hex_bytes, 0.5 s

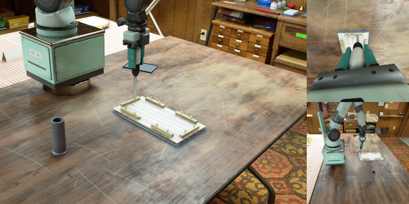R -41 483 1240, 0 100 0, 56 0 83, 35. Camera 655, 2 46 89, 100 -5 0

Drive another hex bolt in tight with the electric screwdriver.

801801811800800800BD0
